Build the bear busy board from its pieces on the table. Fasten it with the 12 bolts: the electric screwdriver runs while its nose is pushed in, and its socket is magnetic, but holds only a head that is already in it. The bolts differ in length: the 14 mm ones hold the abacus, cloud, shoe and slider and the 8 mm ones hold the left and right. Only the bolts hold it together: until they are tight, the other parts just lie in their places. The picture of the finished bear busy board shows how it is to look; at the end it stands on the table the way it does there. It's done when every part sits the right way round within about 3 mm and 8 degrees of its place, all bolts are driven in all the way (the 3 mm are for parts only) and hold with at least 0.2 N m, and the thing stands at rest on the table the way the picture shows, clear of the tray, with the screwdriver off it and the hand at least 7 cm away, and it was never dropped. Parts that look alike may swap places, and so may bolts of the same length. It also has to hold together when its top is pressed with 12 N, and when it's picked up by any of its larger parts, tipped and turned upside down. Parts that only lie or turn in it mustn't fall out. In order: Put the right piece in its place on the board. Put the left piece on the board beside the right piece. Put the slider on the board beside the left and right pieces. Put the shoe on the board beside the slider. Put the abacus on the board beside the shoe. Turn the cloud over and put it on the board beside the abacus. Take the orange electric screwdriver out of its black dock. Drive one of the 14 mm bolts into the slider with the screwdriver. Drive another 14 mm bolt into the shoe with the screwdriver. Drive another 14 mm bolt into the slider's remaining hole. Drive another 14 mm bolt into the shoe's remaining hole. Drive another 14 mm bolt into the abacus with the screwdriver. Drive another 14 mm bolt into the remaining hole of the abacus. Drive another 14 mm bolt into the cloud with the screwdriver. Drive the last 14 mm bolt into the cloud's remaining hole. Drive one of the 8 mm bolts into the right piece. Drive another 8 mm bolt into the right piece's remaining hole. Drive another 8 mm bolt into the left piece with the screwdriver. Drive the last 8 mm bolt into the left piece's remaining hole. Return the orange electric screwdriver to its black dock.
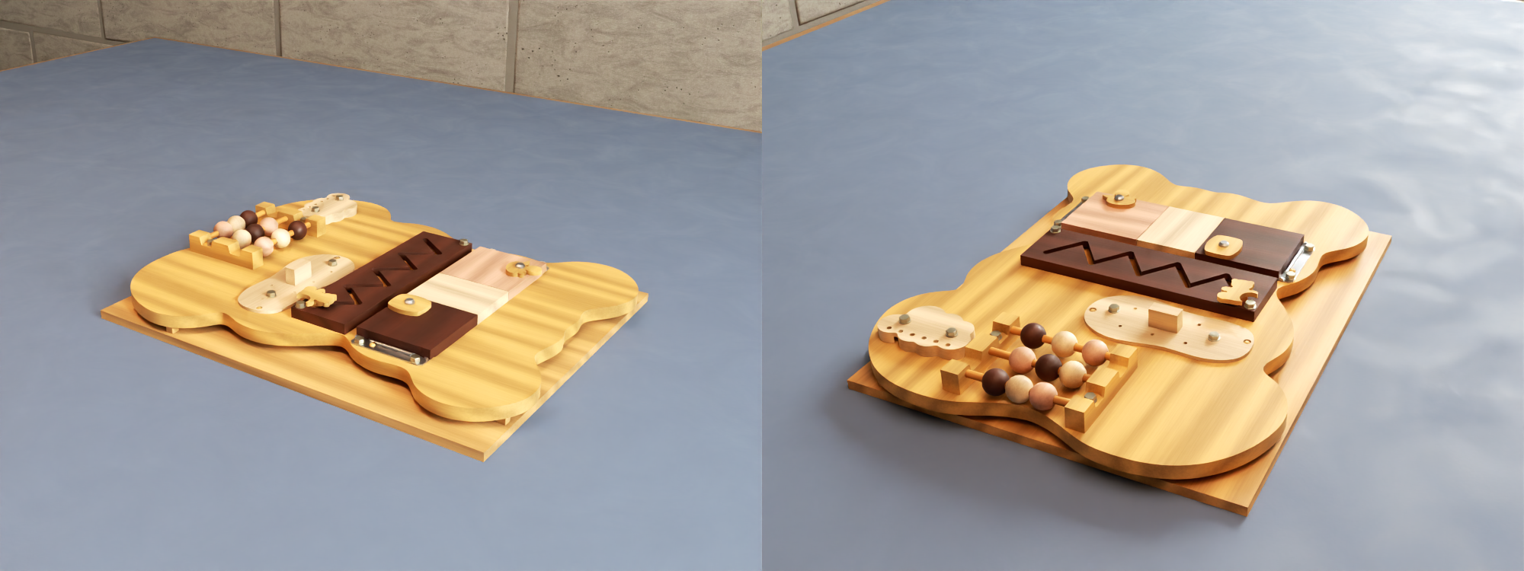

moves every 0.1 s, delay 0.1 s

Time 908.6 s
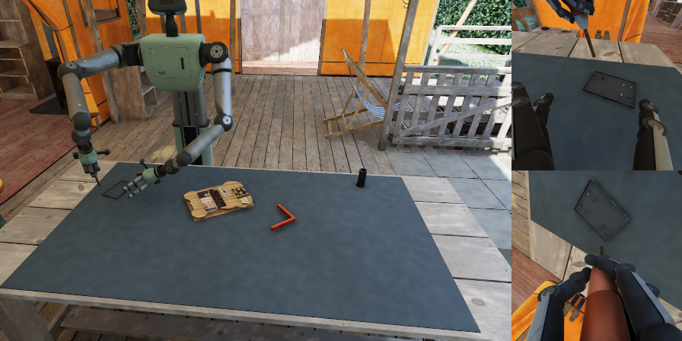C531 R302701594487595529535532412026t500485643i523492643m500529648r477498645e283590630 L345722598410542508509500600126t500576645i523398630m500426647r477398629e459658641

R496511522482500489500
R499506516485501491500
R499505512490501494500
R500502506494500496500
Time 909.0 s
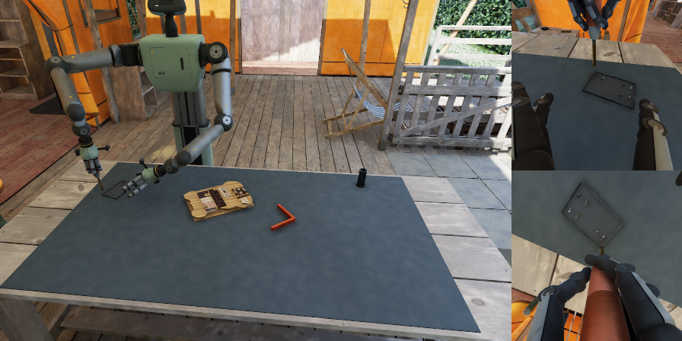C531 R301706601501600505537505407026t500485643i523492643m500529648r477498645e265591648 L345722599410542508509500600126t500576645i523398630m500426647r477398629e460660641

hold
hold
hold
hold
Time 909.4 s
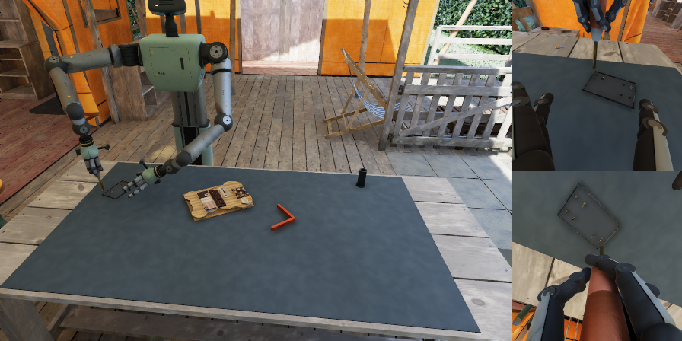C531 R301707602503600502537501407026t500485643i523492643m500529648r477498645e264591650 L345722598410542508509500600126t500576645i523398630m500426647r477398629e460660641

hold
hold
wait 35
R503500502
R505503503
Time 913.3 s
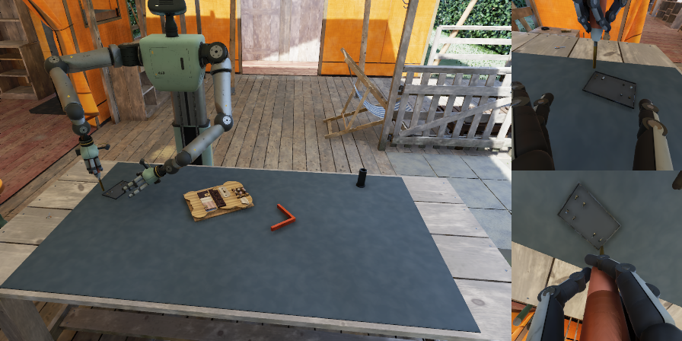C531 R301707602503600502537501407026t500485643i523492643m500529648r477498645e264591650 L345722599410542508509500600126t500576645i523398630m500426647r477398629e460660641

R506506505501500500500
R507508506
R505508505501500501500
R502505503
